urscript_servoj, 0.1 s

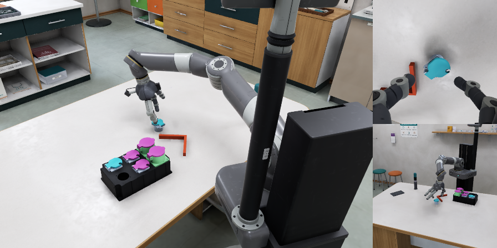R joints -3 73 66 53 -108 118 28, 688 272 98, -7 -25 -97, 96 -29 1, 75, tips 0 -50 176, 30 125 157, 0 48 178, -30 124 157. Torso joints 678. Base. Camera -562 485 915, 79 -23 -57, -28 -96 1
servoj([-0.0596, 1.2742, 1.1513, 0.9273, -1.8796, 2.0562, 0.4944])
rq_move(130)
set_thumb([0.000, -0.050, 0.176])
set_index([0.030, 0.125, 0.157])
set_middle([0.000, 0.048, 0.178])
set_ring([-0.030, 0.124, 0.157])
set_torso([0.678])
set_base([0.000, 0.000, 0.0000])

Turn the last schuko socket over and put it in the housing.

servoj([-0.0047, 1.2907, 1.2097, 0.9303, -1.8334, 2.0269, 0.7948])
rq_move(129)
set_thumb([0.000, -0.051, 0.176])
set_ring([-0.030, 0.125, 0.156])
set_base([0.000, 0.000, -0.0002])
